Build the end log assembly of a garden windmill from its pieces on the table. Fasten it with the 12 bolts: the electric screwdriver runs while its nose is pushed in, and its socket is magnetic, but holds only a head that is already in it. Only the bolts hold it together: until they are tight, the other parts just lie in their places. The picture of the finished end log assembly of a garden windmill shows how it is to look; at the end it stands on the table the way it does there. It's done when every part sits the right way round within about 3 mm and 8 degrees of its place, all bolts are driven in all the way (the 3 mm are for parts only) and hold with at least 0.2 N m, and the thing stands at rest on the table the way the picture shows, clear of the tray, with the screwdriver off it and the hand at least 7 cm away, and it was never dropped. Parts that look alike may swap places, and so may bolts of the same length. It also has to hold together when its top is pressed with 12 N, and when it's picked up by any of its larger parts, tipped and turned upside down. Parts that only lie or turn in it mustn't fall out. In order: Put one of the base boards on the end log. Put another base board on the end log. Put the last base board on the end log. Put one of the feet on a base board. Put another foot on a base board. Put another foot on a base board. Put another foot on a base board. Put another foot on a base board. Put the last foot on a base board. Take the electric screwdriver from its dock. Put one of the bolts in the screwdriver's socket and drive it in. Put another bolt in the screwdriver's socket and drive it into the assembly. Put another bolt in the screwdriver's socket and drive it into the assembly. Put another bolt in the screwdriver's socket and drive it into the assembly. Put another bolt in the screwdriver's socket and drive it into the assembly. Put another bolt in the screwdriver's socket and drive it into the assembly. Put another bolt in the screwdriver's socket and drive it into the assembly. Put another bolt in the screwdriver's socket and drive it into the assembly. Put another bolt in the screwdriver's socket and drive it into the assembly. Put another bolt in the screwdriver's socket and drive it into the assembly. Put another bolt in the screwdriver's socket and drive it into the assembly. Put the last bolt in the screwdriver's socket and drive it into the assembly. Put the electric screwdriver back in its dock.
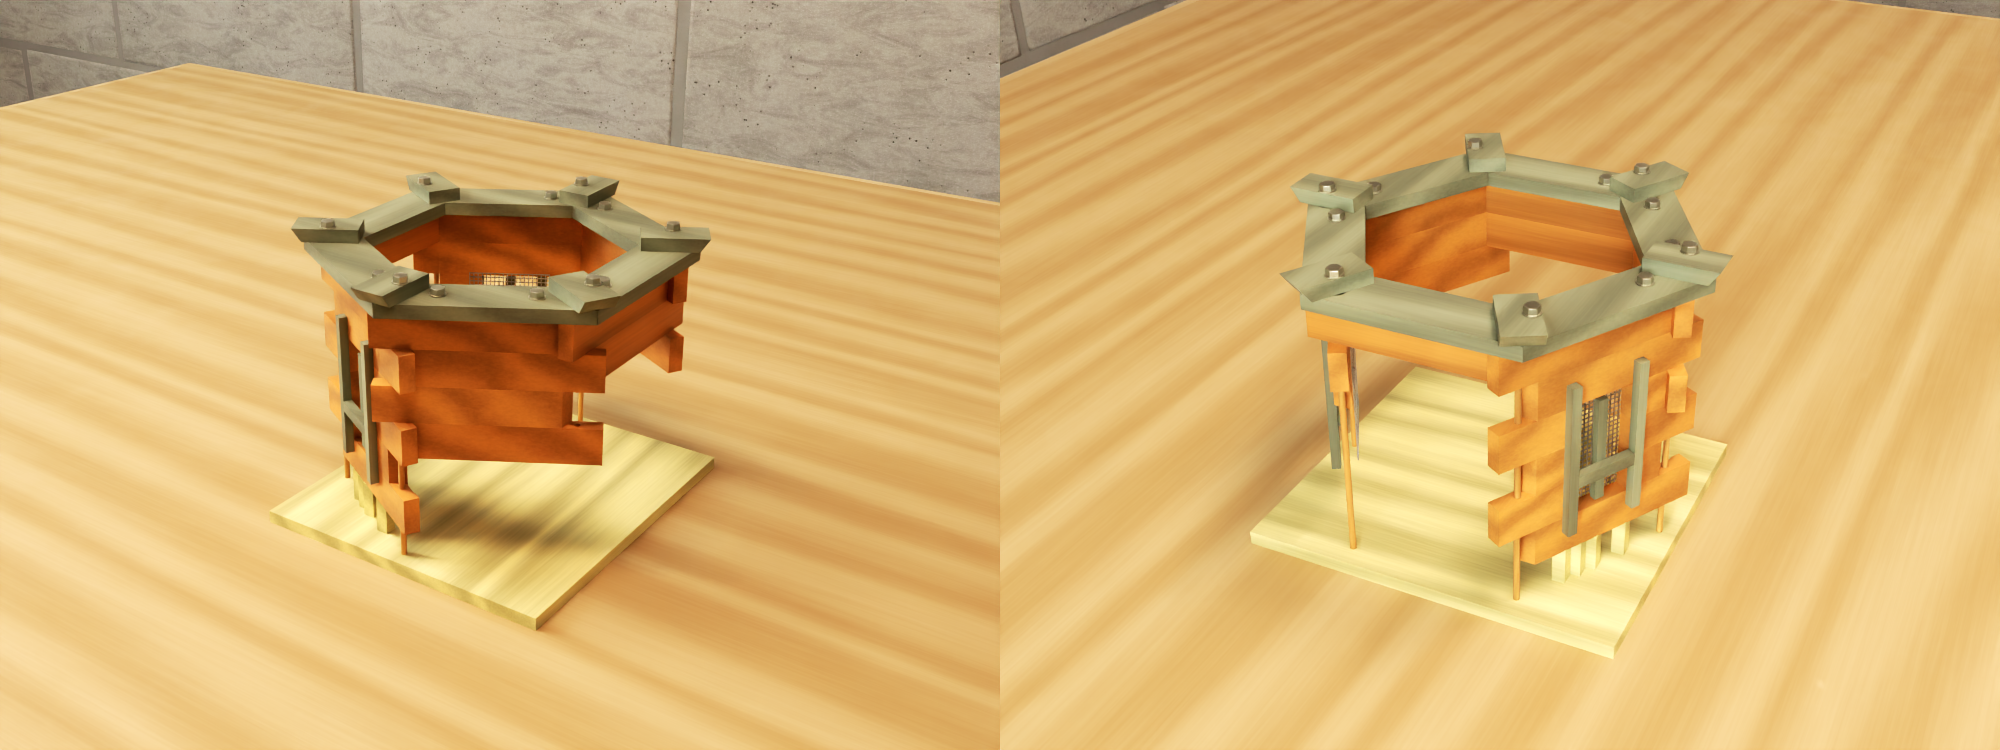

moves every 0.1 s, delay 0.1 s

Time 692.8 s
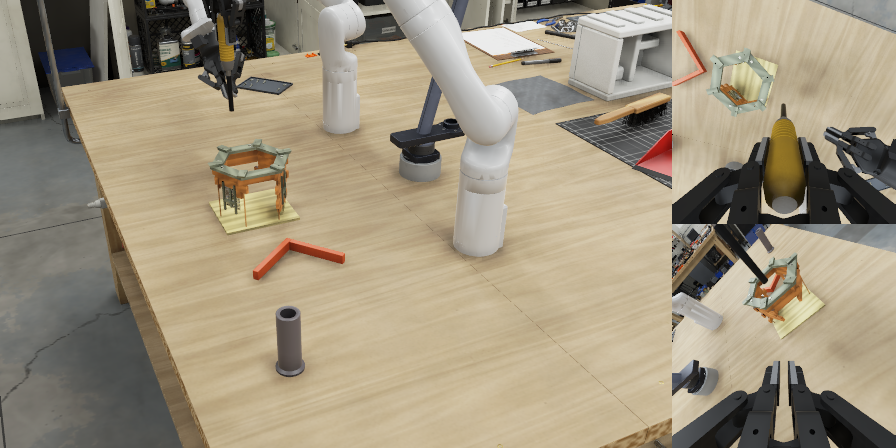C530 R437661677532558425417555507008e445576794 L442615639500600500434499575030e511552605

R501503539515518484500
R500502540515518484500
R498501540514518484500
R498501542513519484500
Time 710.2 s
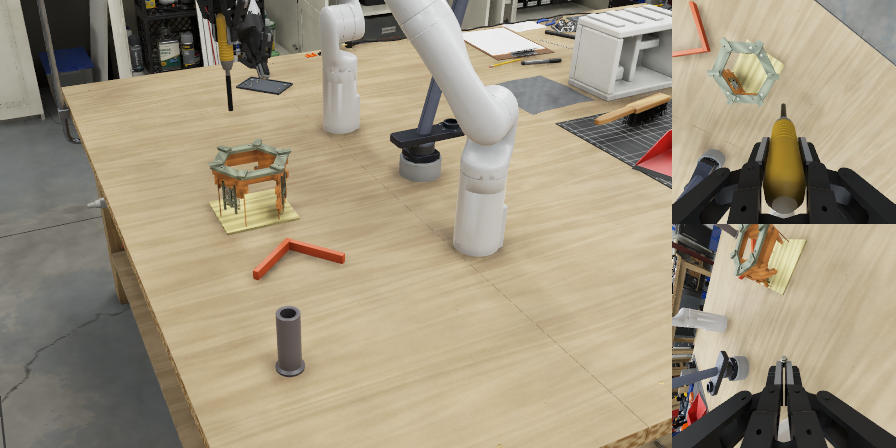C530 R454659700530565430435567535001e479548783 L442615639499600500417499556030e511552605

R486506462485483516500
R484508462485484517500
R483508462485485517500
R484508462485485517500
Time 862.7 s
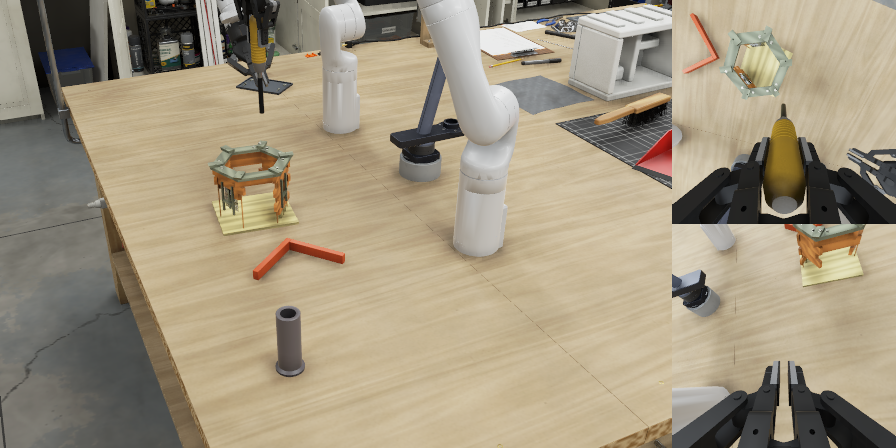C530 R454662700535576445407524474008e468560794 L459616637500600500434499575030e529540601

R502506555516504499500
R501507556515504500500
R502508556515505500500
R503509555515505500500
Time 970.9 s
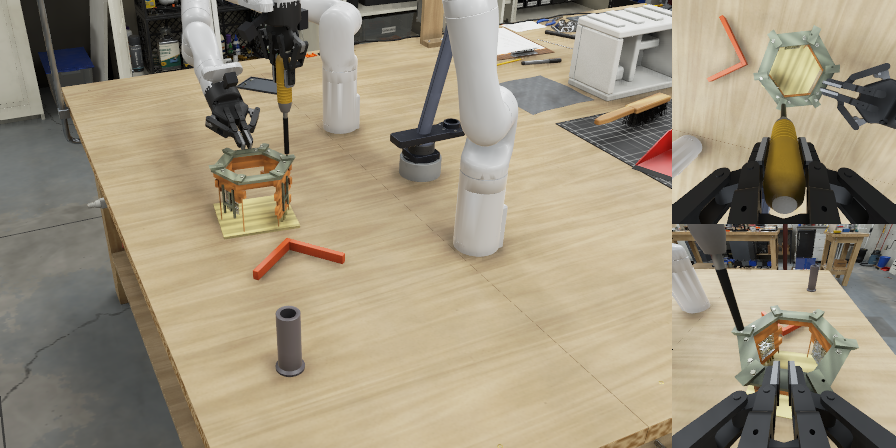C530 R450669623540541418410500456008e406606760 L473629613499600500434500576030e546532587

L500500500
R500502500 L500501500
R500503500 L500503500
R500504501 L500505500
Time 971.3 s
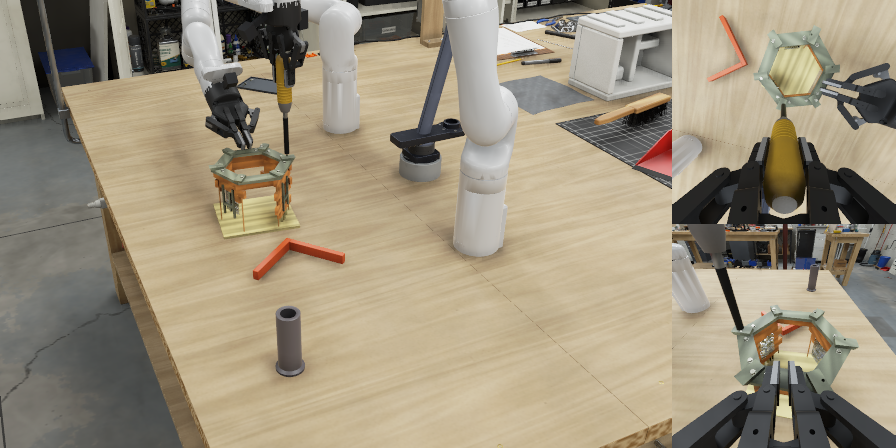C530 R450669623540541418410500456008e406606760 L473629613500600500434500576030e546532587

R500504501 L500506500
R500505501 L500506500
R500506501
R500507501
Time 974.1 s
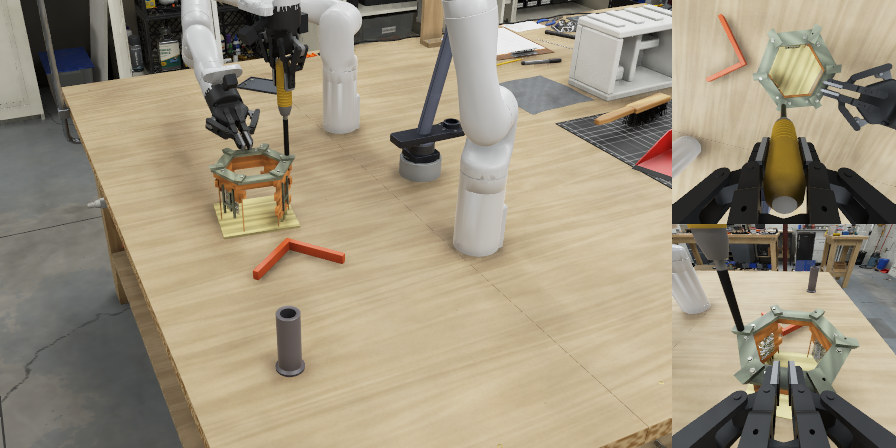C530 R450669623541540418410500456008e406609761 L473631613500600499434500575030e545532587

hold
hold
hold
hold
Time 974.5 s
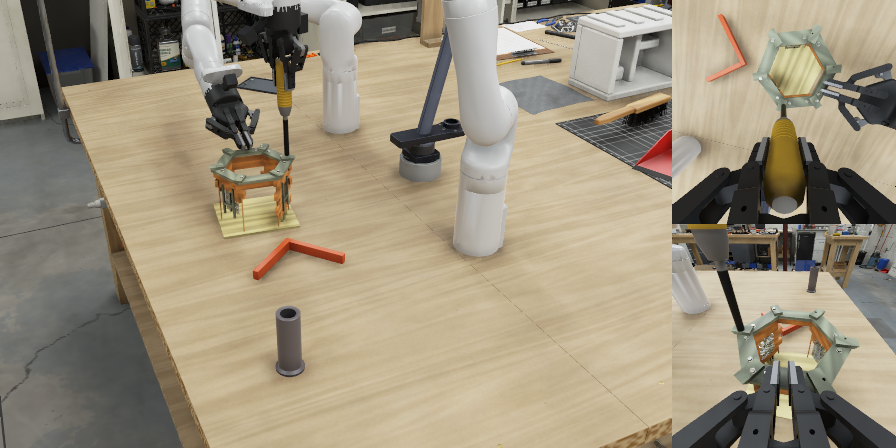C530 R450669623541540418410500456008e406609761 L473631613500600499434500575030e545532587

hold
hold
hold
hold
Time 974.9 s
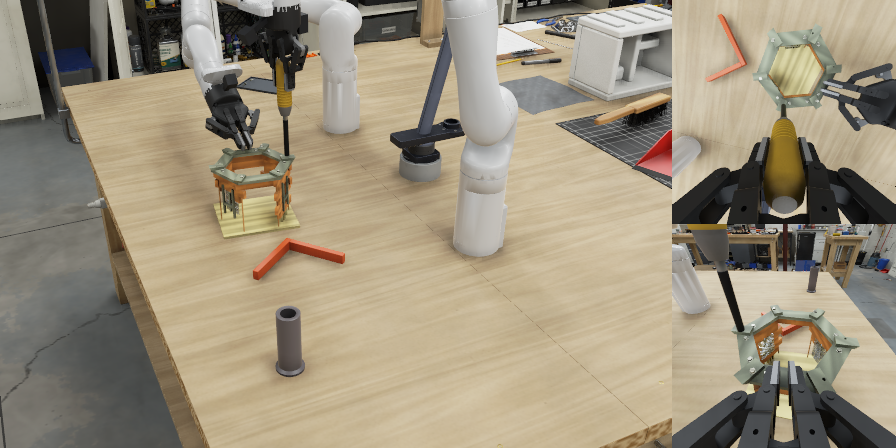C530 R450669623541540418410500456008e406609761 L473631613500600499434500575030e545532587

hold
hold
hold
hold
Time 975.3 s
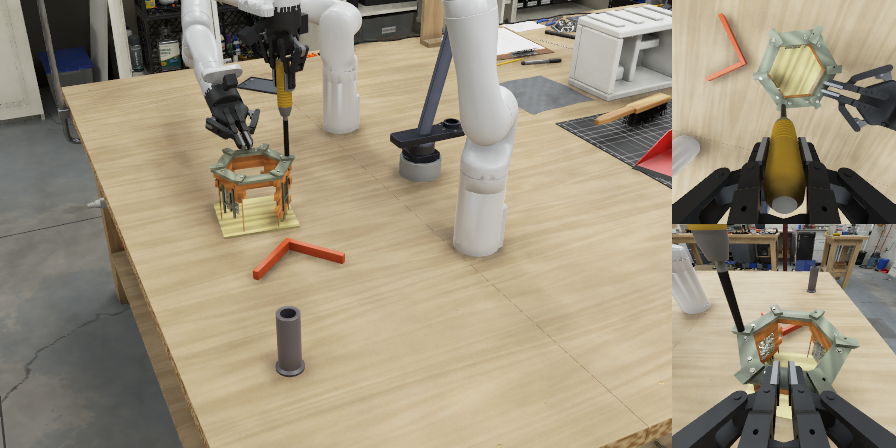C530 R450669623541540418410500456008e406609761 L473631613500600500434500575030e545532587

L500505500
hold
hold
hold
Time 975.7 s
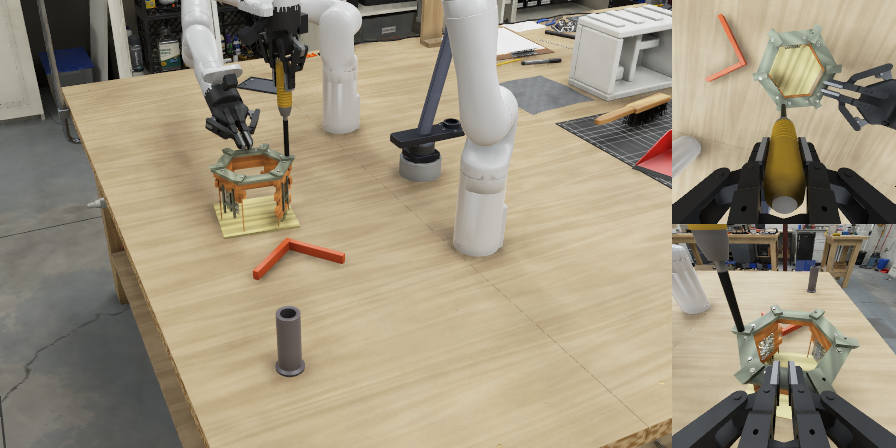C530 R450669623541540418410500456008e406609761 L473631613500600500434500575030e545532587

hold
hold
hold
hold
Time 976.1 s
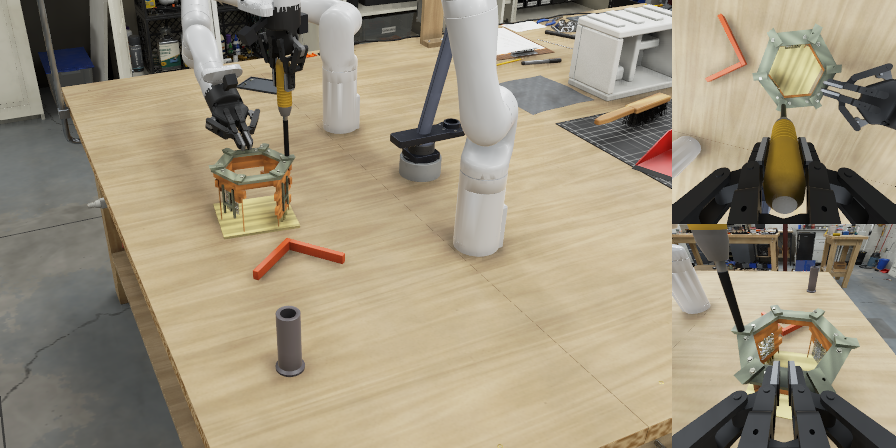C530 R450669623541540418410500456008e406609761 L473631613500600500434500575030e545532587

hold
hold
hold
hold
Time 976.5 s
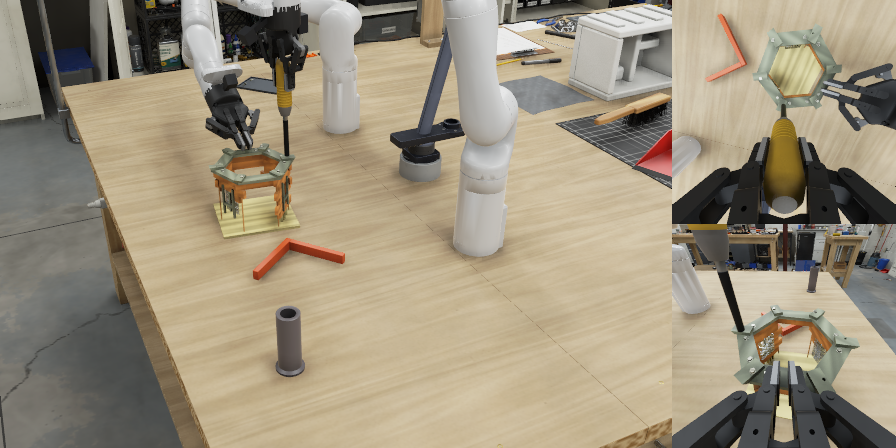C530 R450669623541540418410500456008e406609761 L473631613500600500434500575030e545532587

hold
hold
hold
hold
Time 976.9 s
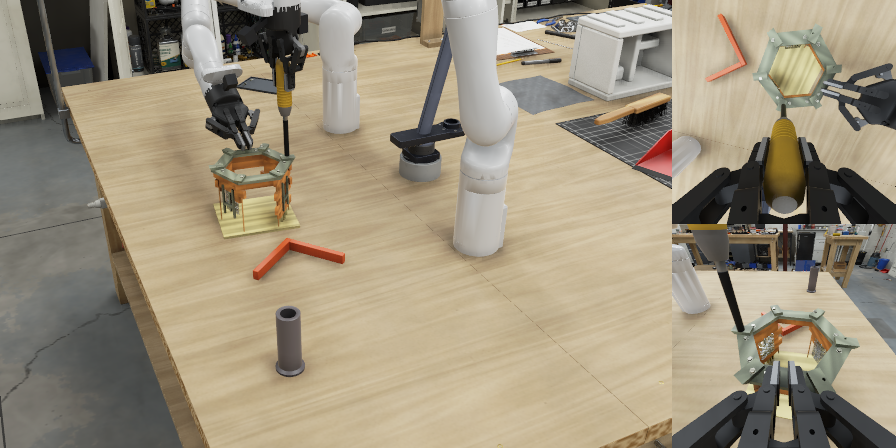C530 R450669623541540418410500456008e406609761 L473631613500600500434500575030e545532587

hold
hold
L500504500
L500500500
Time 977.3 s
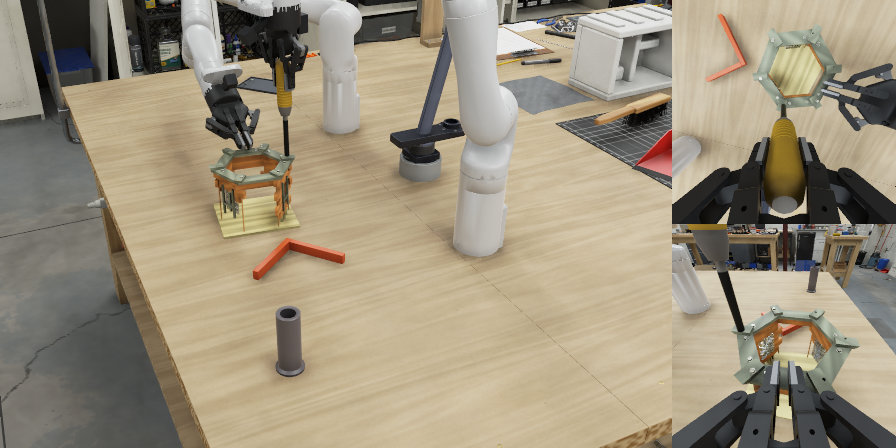C530 R450669623541540418410500456008e406609761 L473631613500600500434500575030e545532587

L500496500
L500494500
L500491500
L500487500
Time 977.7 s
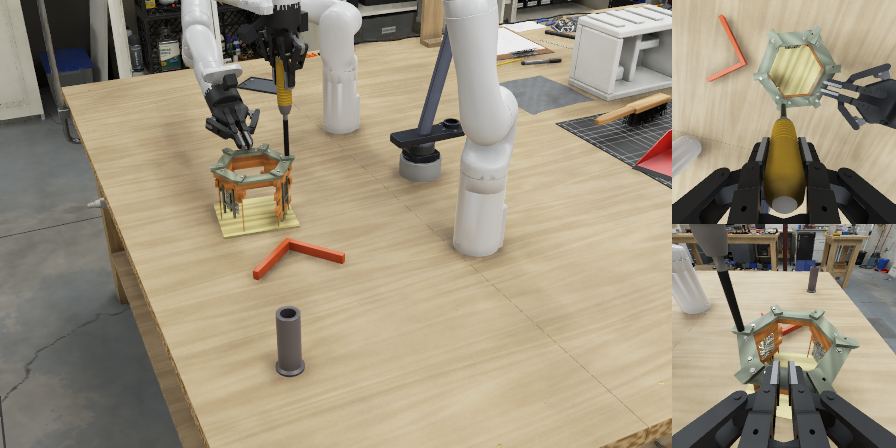C530 R450669623541540418410500456008e406609761 L473629613500600500434500576030e545532587

R500505500 L500487500
R499501500 L500483500
R499496501 L499478501501500500500
R496494505 L495477503
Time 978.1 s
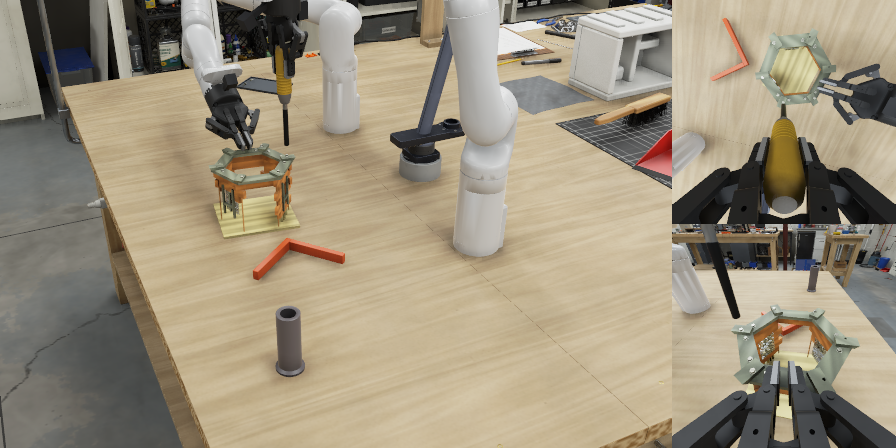C530 R450669623541541418410500455008e406608761 L473624613500600500434500575030e546532586

R493493512 L490482507
R488491522 L482489513500499499500
R487487531501500500500 L476494518
R486487541503500500500 L472498520500500500500
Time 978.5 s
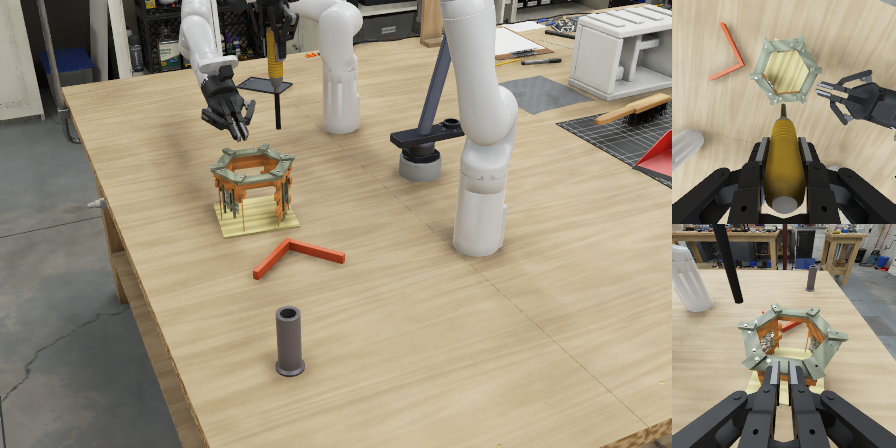C530 R446666630540542418410500456008e409605767 L468616617500600501434499575030e543533588

R487488548506501499500 L471499521
R489491551509502498500 L471499522
R492495553512502498500 L471498522
R494498554514502499500 L473498521
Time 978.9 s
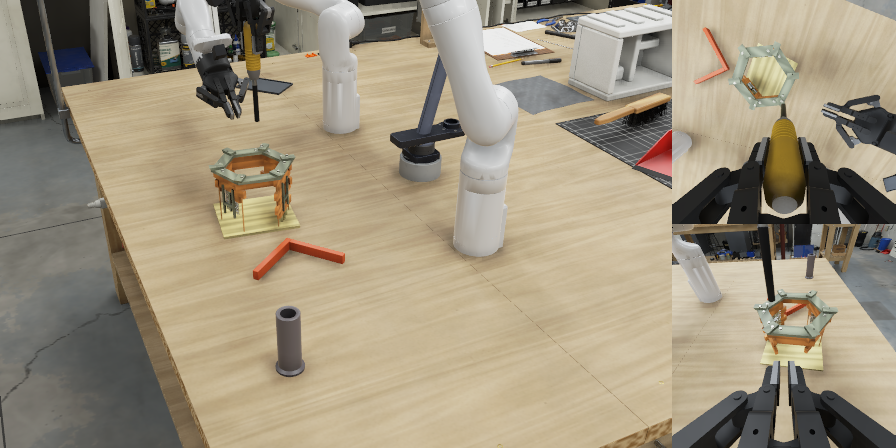C530 R442661647539548421409504458008e422594783 L457615625500600501434499575030e530538595

R495500555515503499500 L477499519
R496501556516503498500 L483500514
R496502557515504498500 L489499509
R496503557515504499500 L494499503
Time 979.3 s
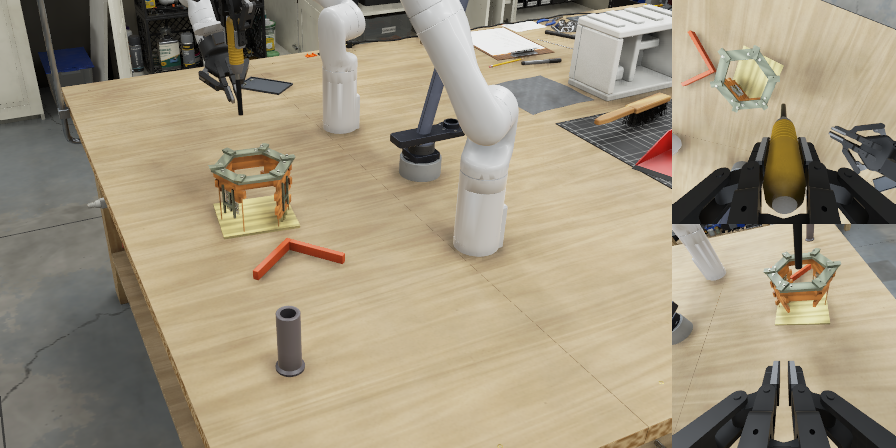C530 R439661674536564432407515466008e441577790 L447615633500600500434500575030e519545601

R497504557515504499500 L498499501
R497502555515504500500
R497502554515505500500
R495504554515505500500
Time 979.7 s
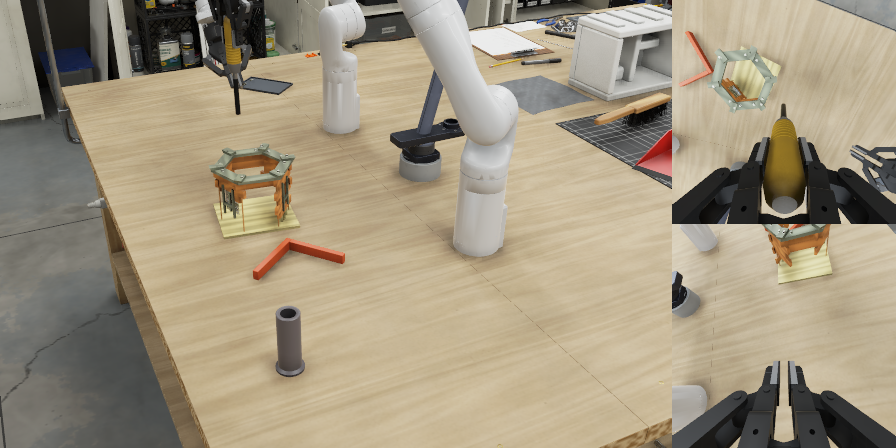C530 R438662697531577444405521476008e459564792 L446615634500600501434499575030e517546602

R494506555515505500500
R495507556515505500500
R497507557515506501500
R497508556515506502500
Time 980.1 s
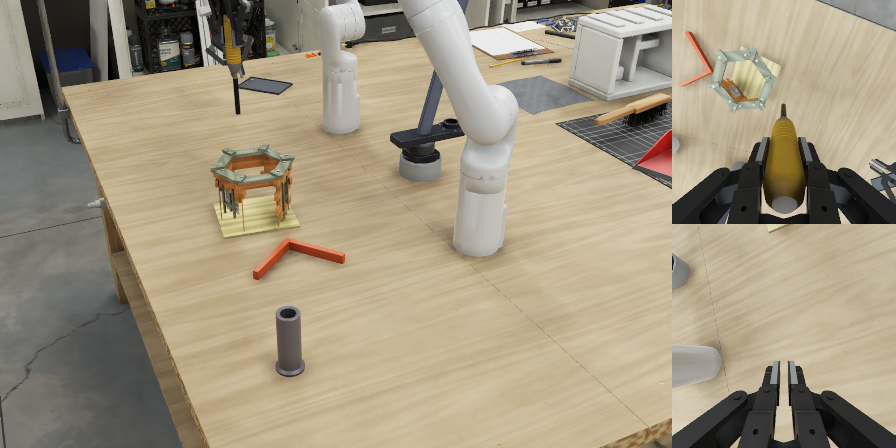C530 R437664721527587459404525489008e471555789 L446615634500600501434499575030e518546602

R497508556515506502500
R498509555514507502500
R499508555514507502500
R500507553514507503500
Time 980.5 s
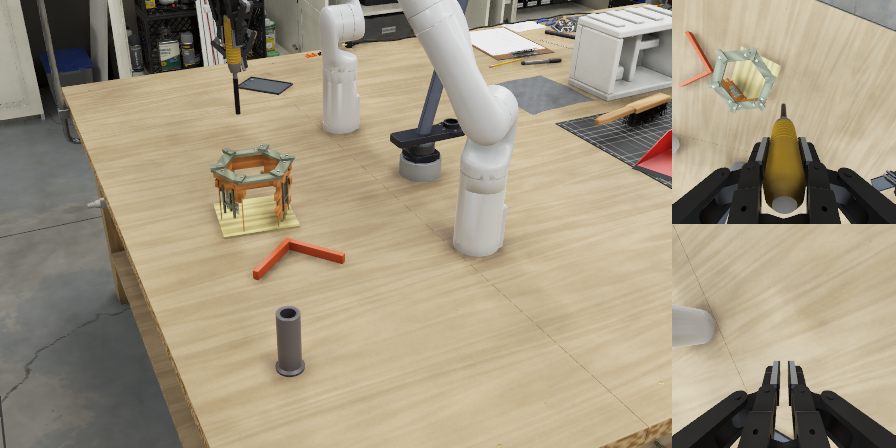C530 R436668744521594474403523504008e480549785 L446615634500600501434499575030e518546602

R500506553514507503500
R499509554514507503500
R497512556514506504500
R498512557514507504500
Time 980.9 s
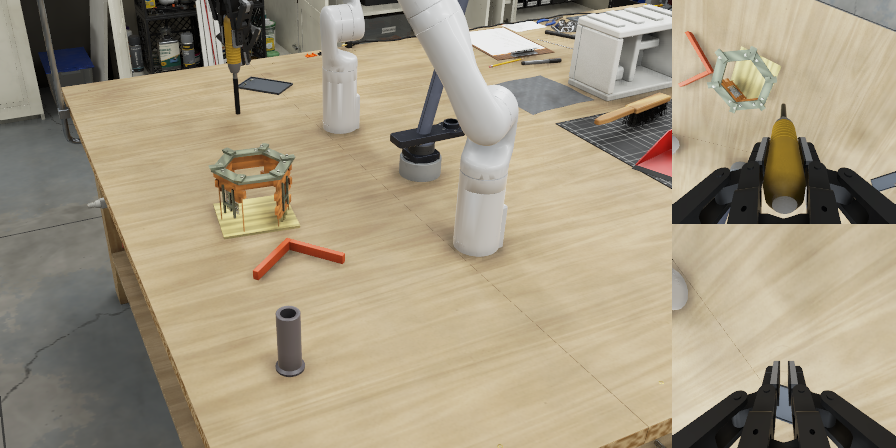C530 R436670764516598489403518516008e486545781 L446615634500600501434499575030e518546602

R499511556514507505500
R499512554514507506500e503499499
R499514553514507506500
R497518553513507506500
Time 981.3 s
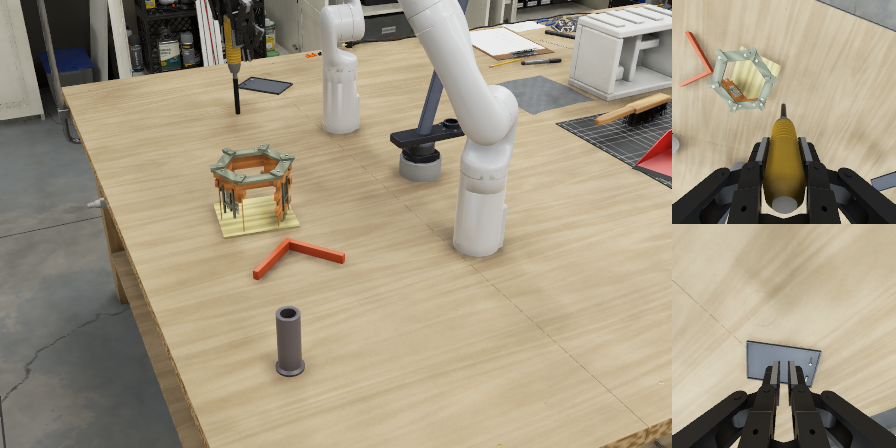C530 R435676791509599509405506530008e487544780 L446615634500600501434499575030e518546602

R496521552512506506500
R497525548511505505500
R498526542509504505500
R499528530506503503500
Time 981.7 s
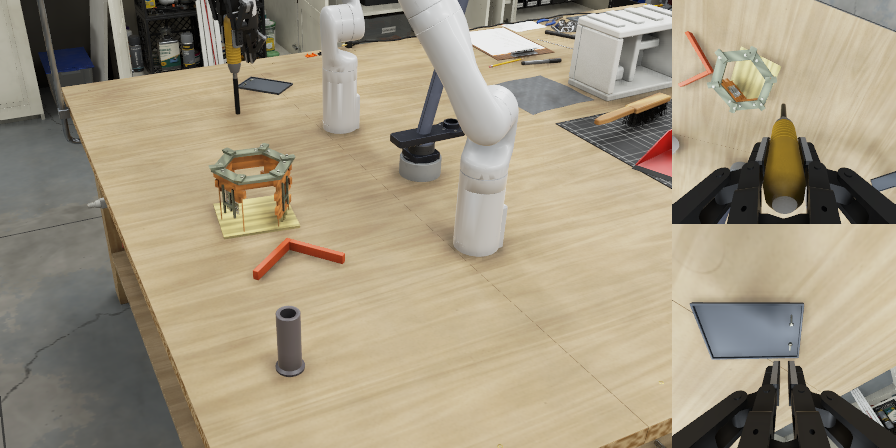C530 R435685812504597523408494539008e483547784 L446615634499600501434499575030e518546602

R499526518504501502500e485514514
R498520506
R499513501
hold
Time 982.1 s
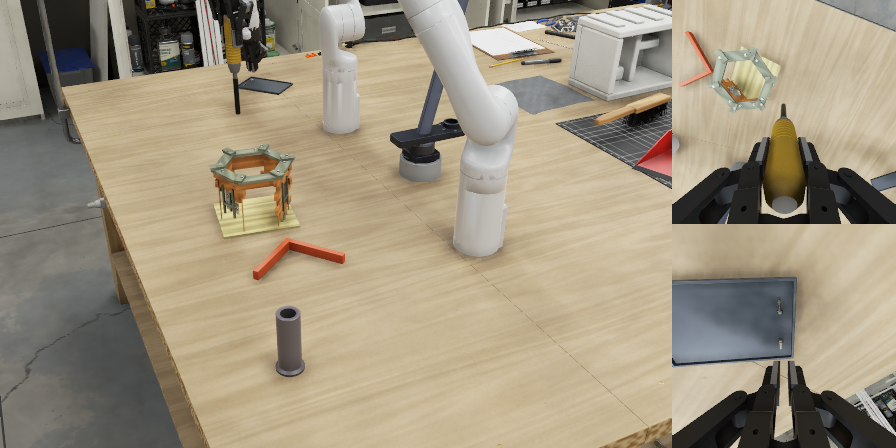C530 R435694819502596528409490540008e478553790 L446615634500600501434499575030e518546602

hold
hold
hold
hold
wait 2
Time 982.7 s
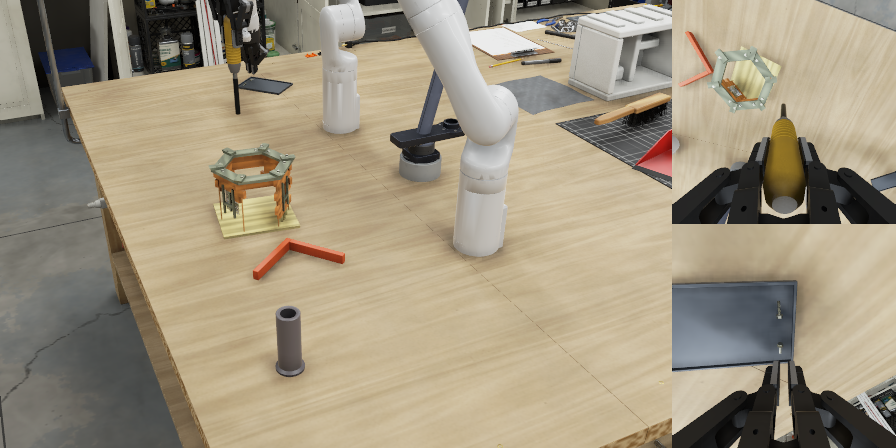C530 R434695819502596528409490540008e477553790 L446615634500600501434499575030e518546602

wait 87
R500501500
R501504500
R501508500500499500500
R501511500500498500500
R500511500500498500500
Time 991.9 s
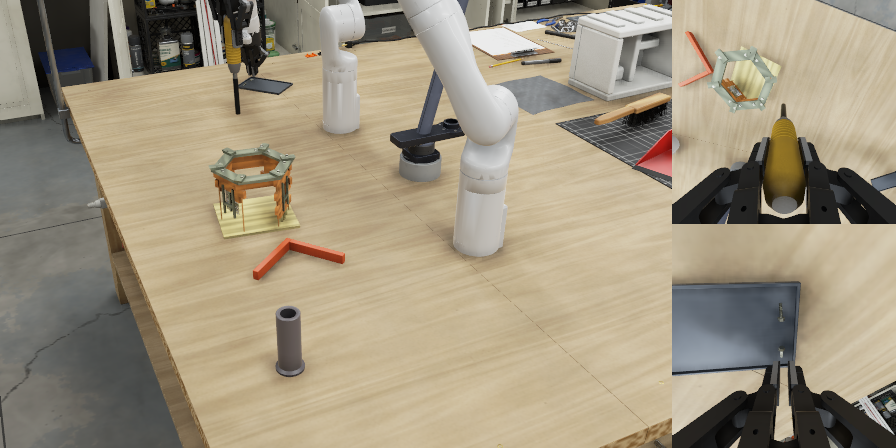C530 R435698819501596528409490539008e476554791 L446615634500600501434499575030e518546602

R501509499
R501505499
hold
R500503500500500500497
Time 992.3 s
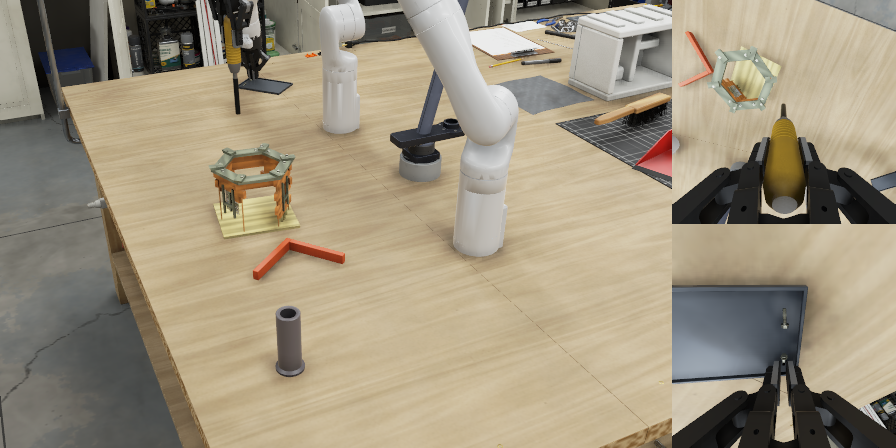C530 R435700819501596528408490538007e474556791 L446615634500600501434499575030e518546602

hold
hold
R500503500500500500493
hold
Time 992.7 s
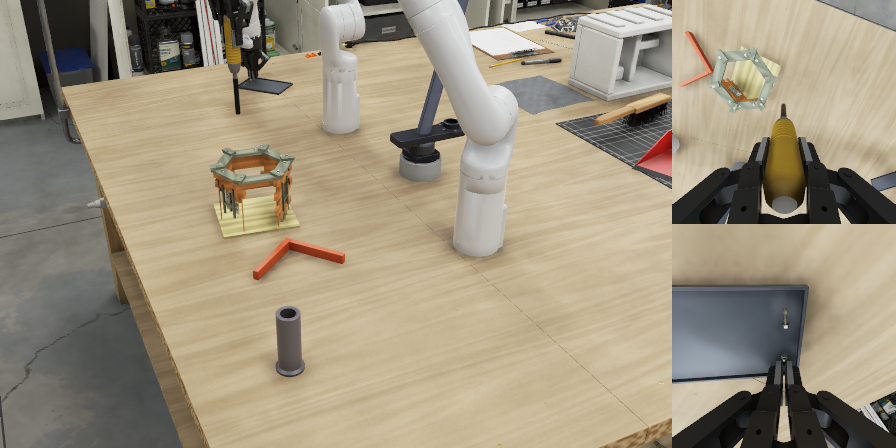C530 R435700819501596528408490538001e474556791 L446615634500600501434499575030e518546602

hold
hold
hold
hold
hold
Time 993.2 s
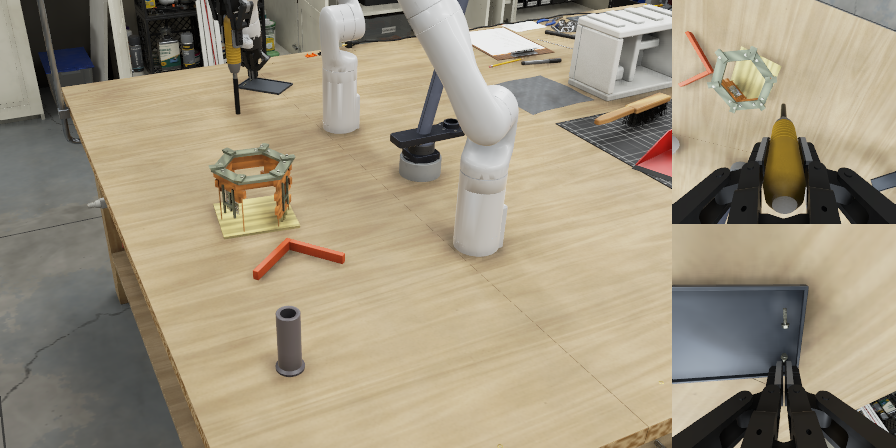C530 R435700819501596528408490538001e474556791 L446615634500600501434499575030e518546602

hold
R500501500
R500495500 L500499500500498500500
R500486497499500500500 L499499501500496500500
R500472491498499499500 L499499501500493500500
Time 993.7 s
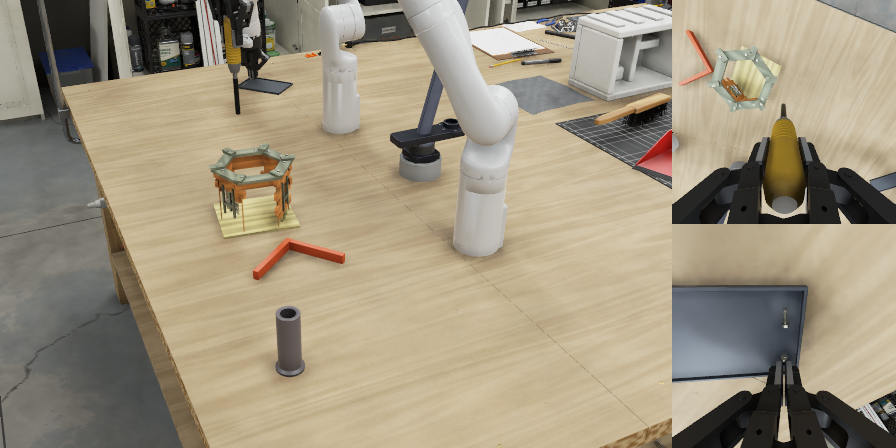C530 R435699819501596528408490538001e474555791 L446615634500600501432499574030e518546602

R500466480495498497500 L500500501500492500500
R499467467492496496500 L500500500500494500500
R500472458489494494500 L500499501500496500500
R499476454488493494500e513496498
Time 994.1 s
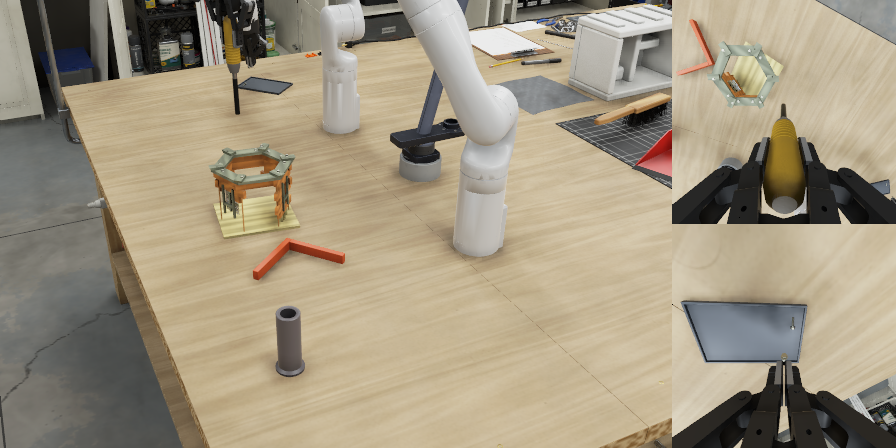C530 R435686808504598521406496534001e482548785 L446615634500600501426499567030e517547602

R499480452486493494500
R500484449486493494500
R500486447486493494500
R500486444486492494500
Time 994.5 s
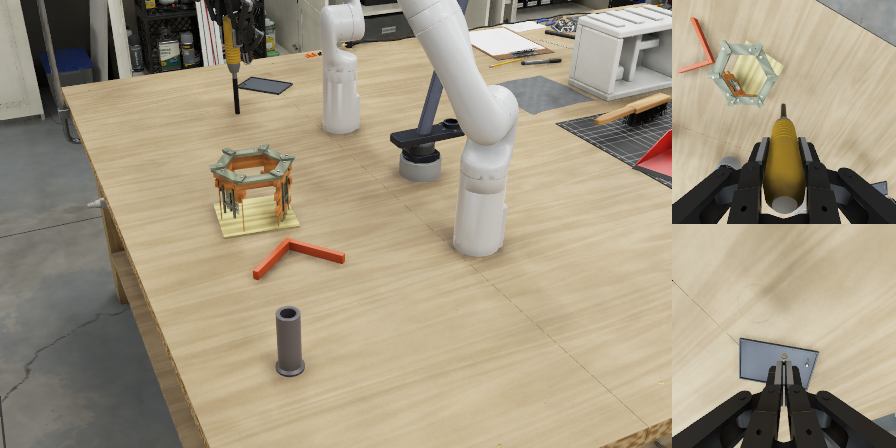C530 R435678788510599504403509524001e486547784 L446615634500600501425499566030e517547603

R501487443485492495500
R500488444485493495500
R500490445485493496500e490510512
R499492444485493496500
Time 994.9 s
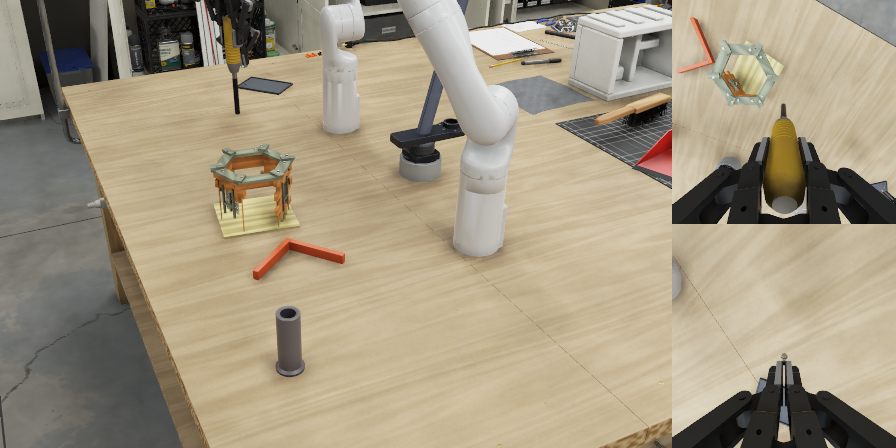C530 R435672765517598486402519510001e484547784 L446615634500600501425499566030e517547603

R500494443485493496500
R500494443485493497500
R501494444484493498500
R500496444484493498500
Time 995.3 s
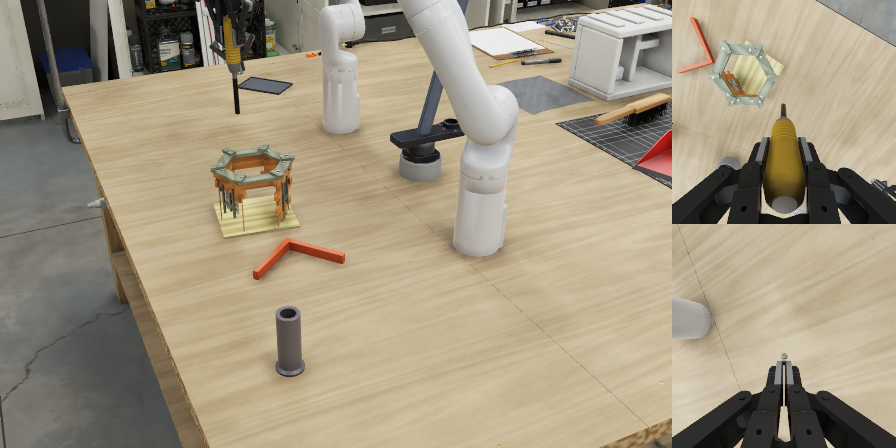C530 R434670741524592469403524496001e478552788 L446615634500600501425499566030e517547603

R499497444484494498500
R499497445485494498500
R501497446485494499500
R502499445485494500500e469529513
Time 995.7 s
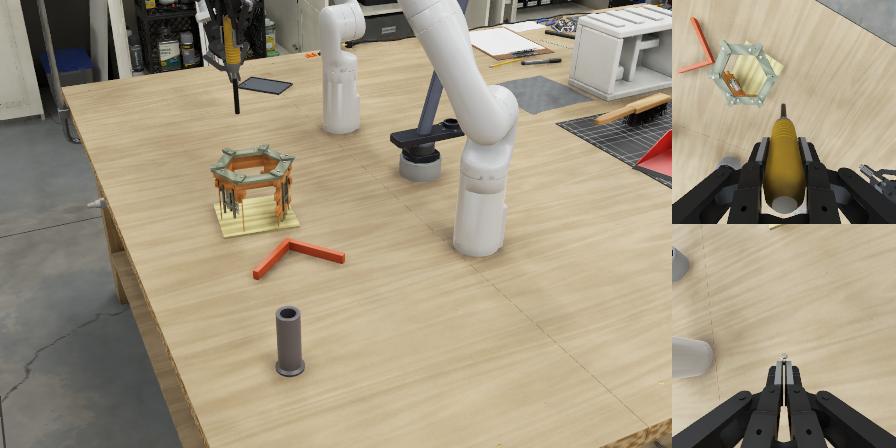C530 R434668718530583452405524481001e467560793 L446615634500600501425499566030e517547603

R502500444484495500500
R502501444484495500500
R502501445484495500500
R502501447485496500500
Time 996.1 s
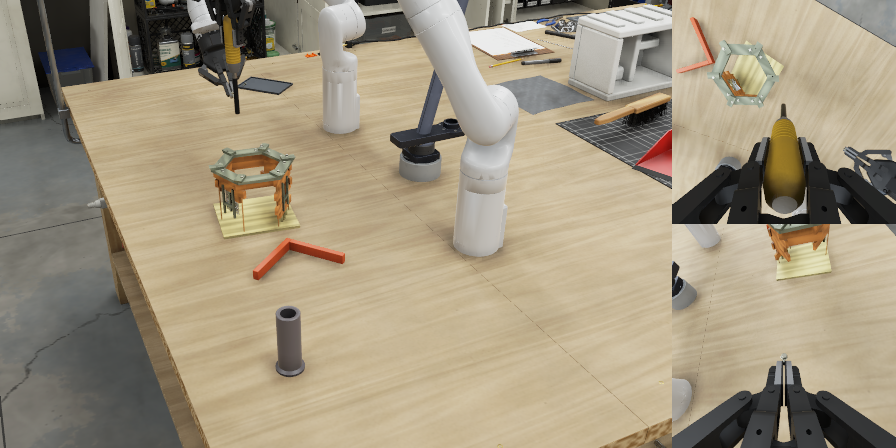C530 R435668694535570438407518468001e453572797 L446615634500600501425499566030e517547603

R501500448484496501500
R502500446484496501500
R505499445484497501500
R508498444485498502500
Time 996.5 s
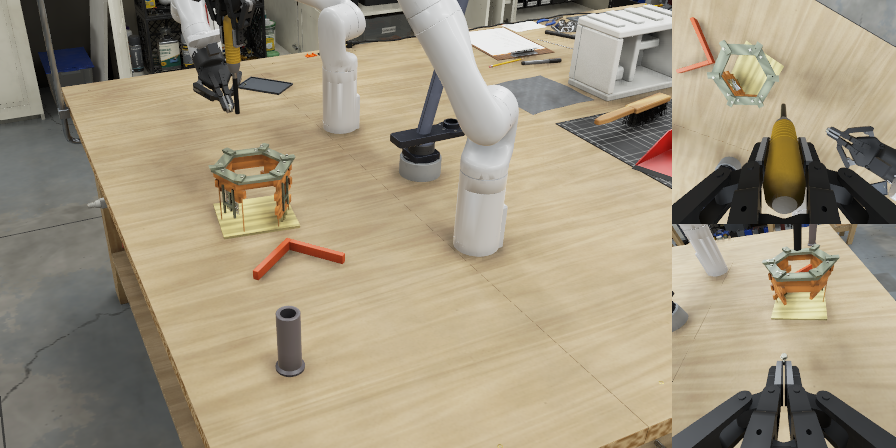C530 R435669671539555426409510459001e436589796 L446615634499600501425499566030e517547603

R510497445487498502500
R510496448490499501500
R509494454493500501500
R510491464
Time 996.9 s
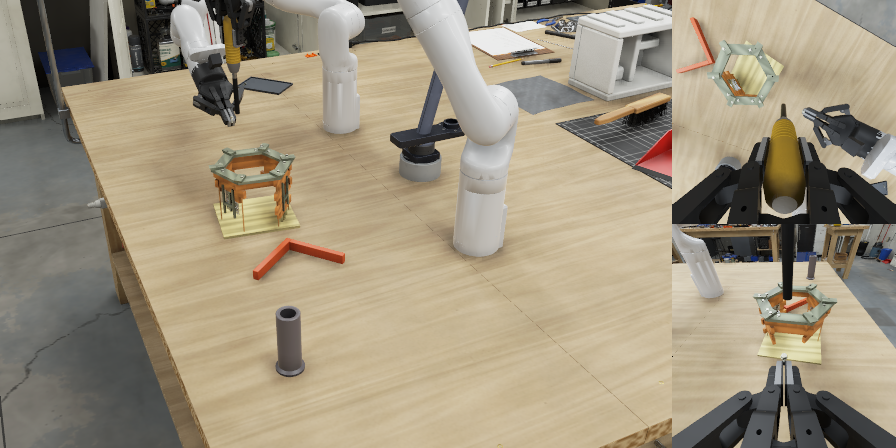C530 R439667648541543419410501455001e421605787 L446615634500600501425499566030e517547603

R510490473
R507493482
R504496489
R502499496
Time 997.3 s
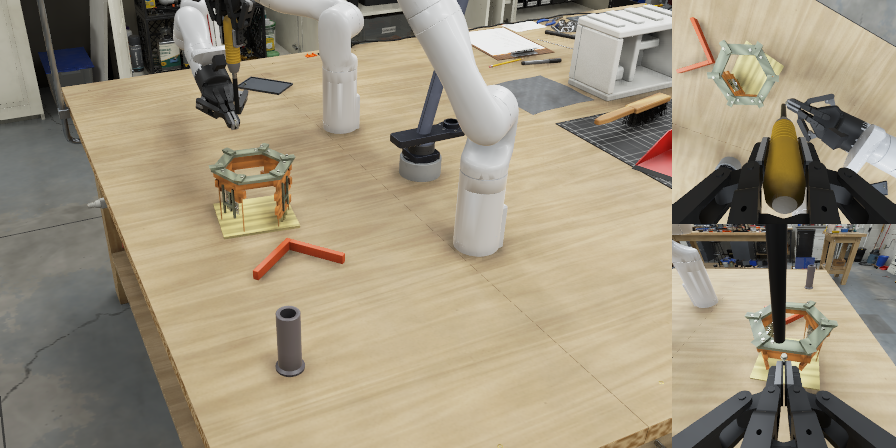C530 R443664638540542419410500456001e415604777 L446615634500600501425499566030e517547603

hold
R500500500
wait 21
L500500500500501500500
L497503499500504500500
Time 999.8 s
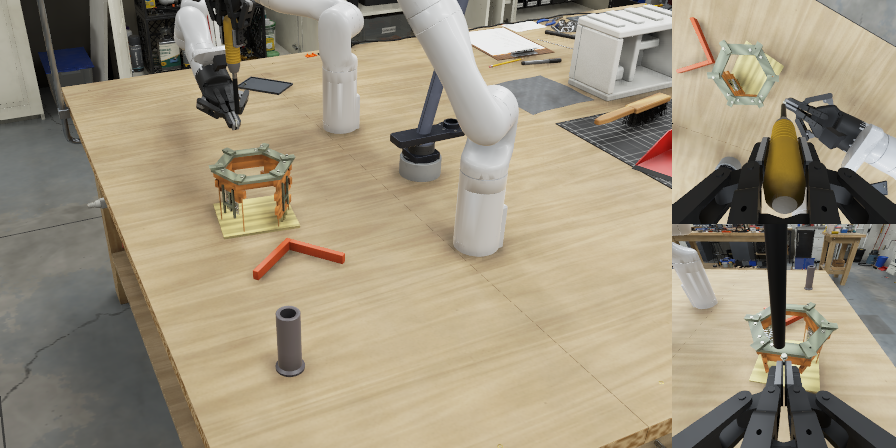C530 R443664637540542418410500456001e414604776 L446615634500600501425499566030e517547603

L496506499500507500500
L497507499500508500500
L499504500500507500500
L499501499500504500500
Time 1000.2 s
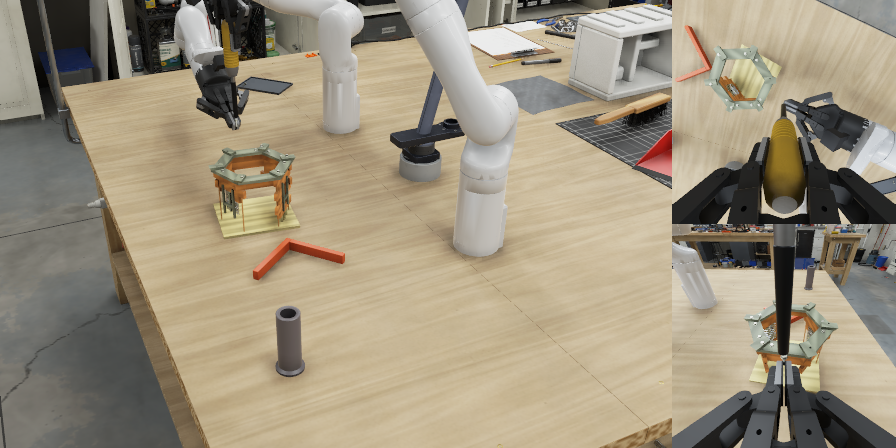C530 R443664637540542418410500456001e414604776 L445617634500600501430499571030e516547602

hold
hold
hold
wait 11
L500501500
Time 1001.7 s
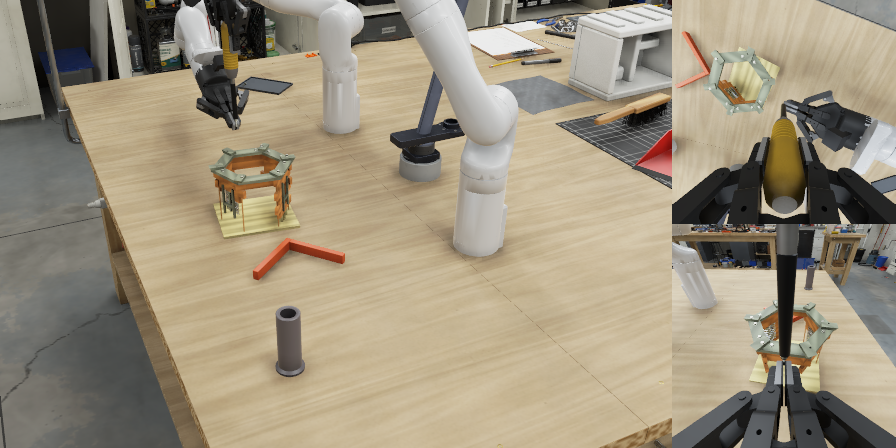C530 R443664637540542418410500456001e414604776 L445618634500600501434499575030e516547602

L500503500
L500503500
L500502500
hold
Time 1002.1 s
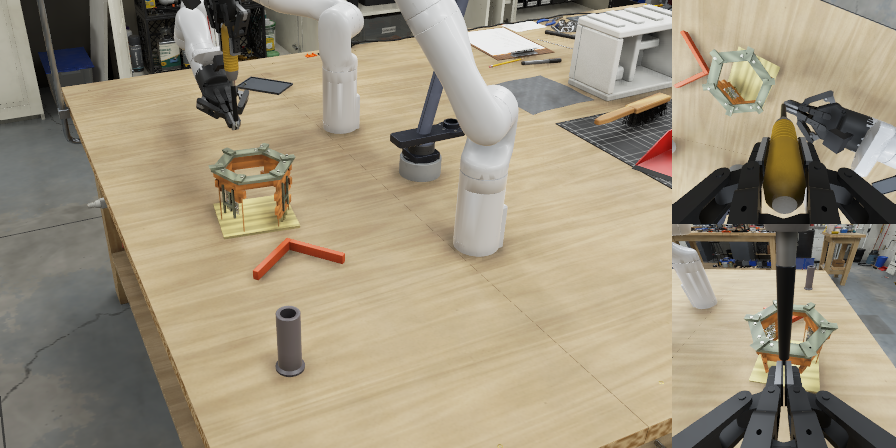C530 R443664637540542418410500456001e414604776 L445619634500600501434499575030e516547602

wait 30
R500500500500500500514
R500500500500500500503
R500501500
R500504500
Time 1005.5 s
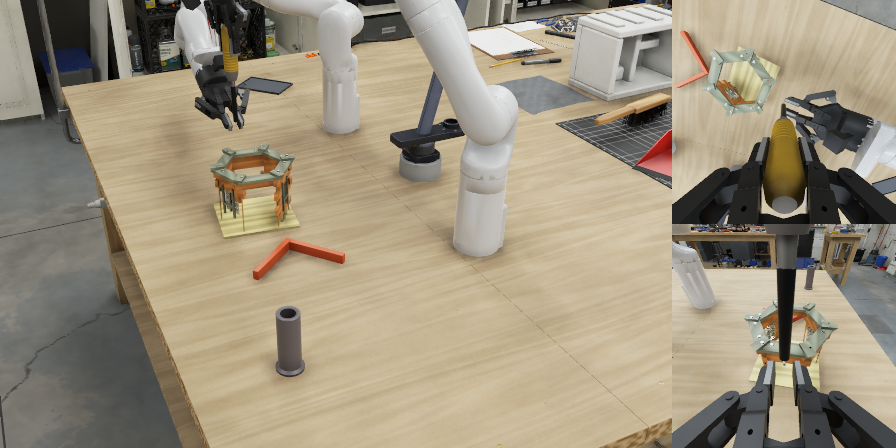C530 R443664637540542418410500456019e414604776 L445620634500600501434500575030e516547602

R500507499 L499499498
R501508499 L498498492
R500506499 L496498483
R500503500 L495497473
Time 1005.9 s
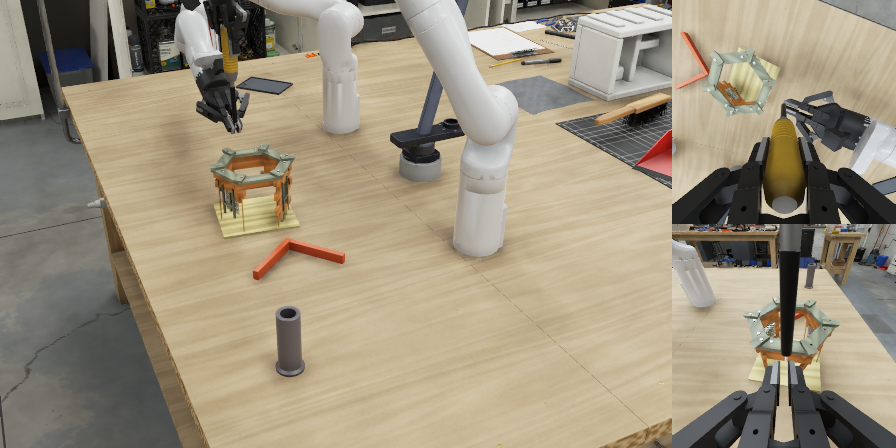C530 R443666637540542418410500456008e414605776 L444620633500600501434500575030e516547602

R501501498 L493497464
R503500496 L491497456
R507500490 L491499454
R510499483 L494503458
